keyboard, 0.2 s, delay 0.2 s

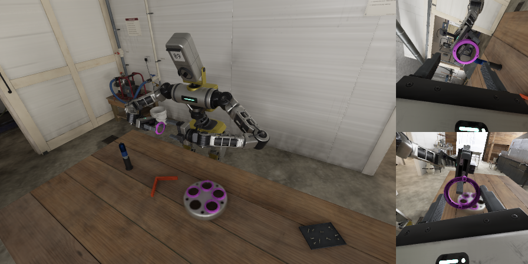R -254 550 929, 85 8 -53, -48 -31 -82, 73. L -185 538 887, -85 0 53, 5 100 7, 86. Base. Camera 854, -4 54 84, 100 7 0

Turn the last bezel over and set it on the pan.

R> d2 r1 s1 l1 x5
